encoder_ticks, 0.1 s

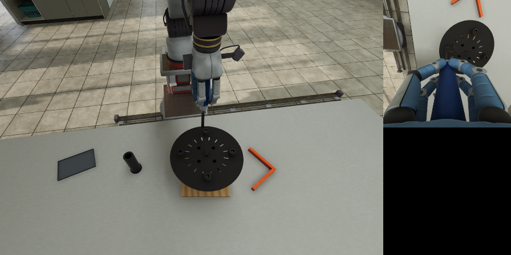R joints -3 25 86 -1 70 -3, 868 24 335, -1 -2 -100, 99 11 -1, 3, tips 18 -9 146, 18 10 146, -18 10 146, -18 -9 146. Torso joints 394. Base. Camera 1235 -47 672, -62 6 -78, 13 99 -3
2015,2333,3022,2034,2841,2015,3,18,-9,146,18,10,146,-18,10,146,-18,-9,146,394,0,0,2048

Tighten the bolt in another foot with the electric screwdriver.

2007,2345,3014,2038,2844,2022,0,16,7,138,22,-15,132,-14,-15,132,-14,15,133,394,0,0,2048
